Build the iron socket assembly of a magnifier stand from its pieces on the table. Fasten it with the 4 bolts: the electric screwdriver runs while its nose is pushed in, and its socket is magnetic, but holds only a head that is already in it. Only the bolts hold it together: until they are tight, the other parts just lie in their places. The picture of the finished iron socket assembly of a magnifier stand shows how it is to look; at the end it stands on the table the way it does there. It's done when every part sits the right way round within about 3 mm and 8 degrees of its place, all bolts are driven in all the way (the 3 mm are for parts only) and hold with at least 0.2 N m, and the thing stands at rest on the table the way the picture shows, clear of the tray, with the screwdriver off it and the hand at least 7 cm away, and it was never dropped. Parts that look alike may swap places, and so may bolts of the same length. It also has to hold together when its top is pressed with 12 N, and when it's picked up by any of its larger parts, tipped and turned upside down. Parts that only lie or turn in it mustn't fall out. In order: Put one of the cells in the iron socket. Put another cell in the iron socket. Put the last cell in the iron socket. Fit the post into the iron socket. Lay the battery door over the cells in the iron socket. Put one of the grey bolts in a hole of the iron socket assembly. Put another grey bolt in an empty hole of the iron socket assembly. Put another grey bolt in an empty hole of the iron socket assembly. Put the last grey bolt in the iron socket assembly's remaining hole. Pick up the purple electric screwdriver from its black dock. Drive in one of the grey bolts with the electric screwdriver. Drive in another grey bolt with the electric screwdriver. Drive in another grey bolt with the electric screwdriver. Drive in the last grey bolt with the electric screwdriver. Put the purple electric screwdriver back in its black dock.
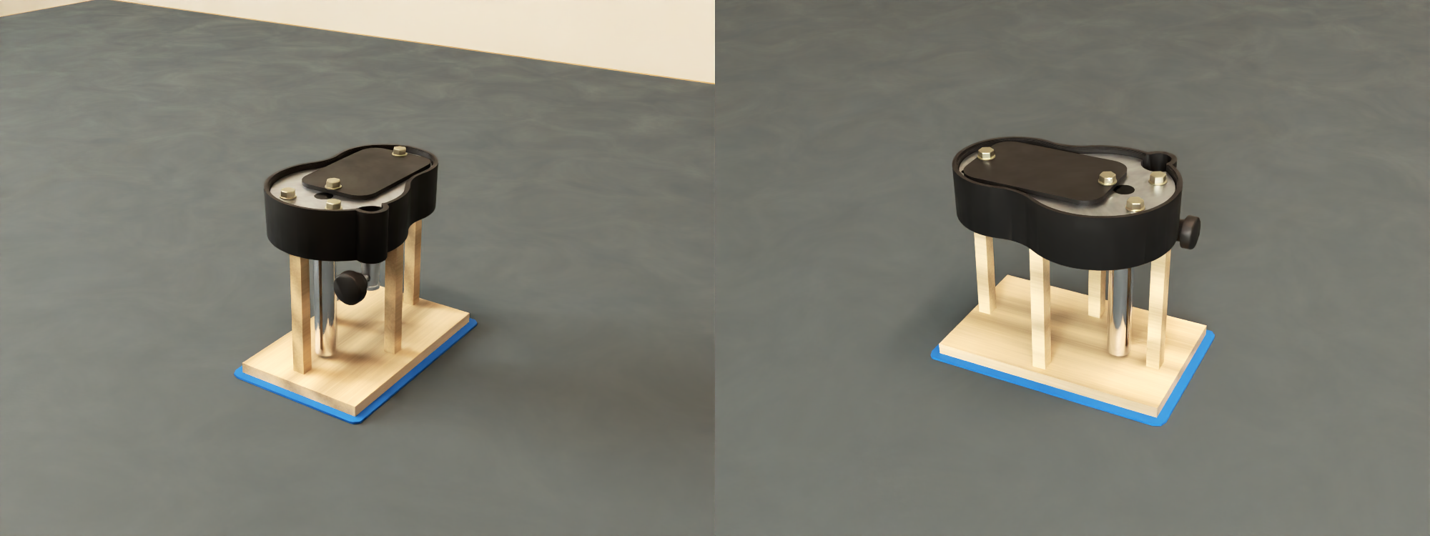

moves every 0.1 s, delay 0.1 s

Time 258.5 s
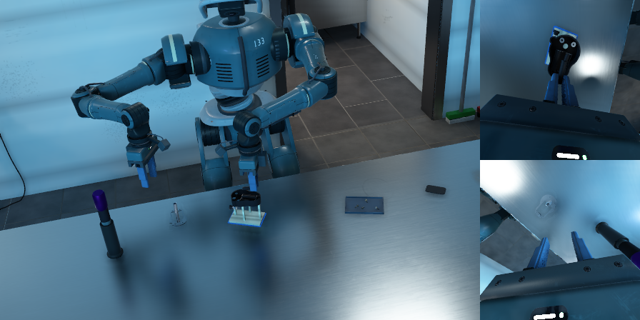C533 R409737614500600499469499405044e361696668 L484750609500600500523500597009e542694657

L497510499
L500506500
L500502500
hold
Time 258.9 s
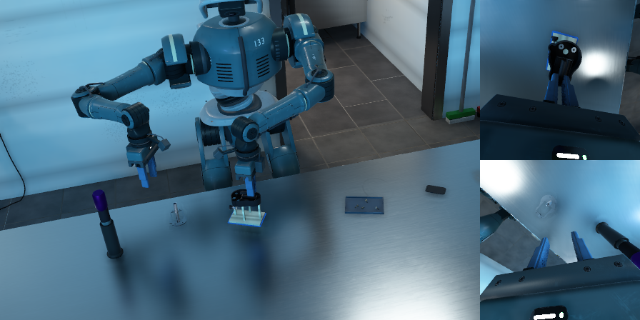C533 R409737614500600499469499405044e361696668 L483753608499600500529501596009e540696657

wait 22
L501503500
L502506500500500499500
L502508500
L500507500
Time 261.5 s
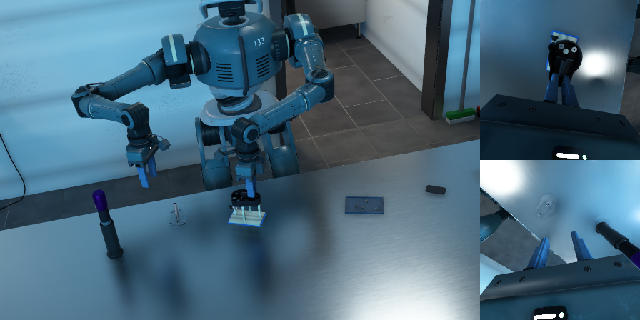C533 R409737614500600499469499405044e361696668 L483754608499600500529500596009e540696657

L499505500
L498503500
L498503501
L499504501
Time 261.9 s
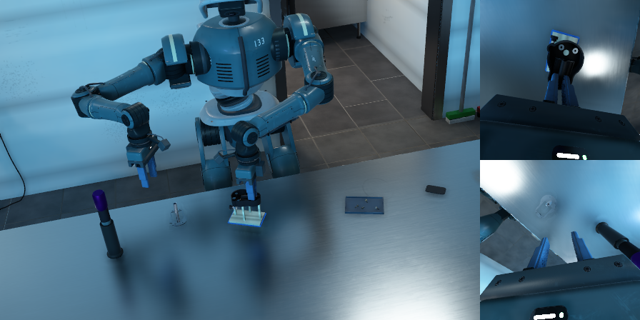C533 R409737614500600499469499405044e361696668 L483757608500600500529500596009e539697657

hold
hold
L498501501
hold
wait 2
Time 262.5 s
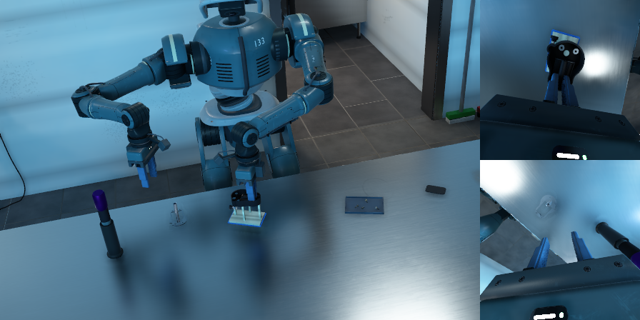C533 R409737614500600499469499405044e361696668 L483757608500600500528500596009e539698657

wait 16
L498501501500501501514
L498501501500501501504
L499501501500500500500
L500500500
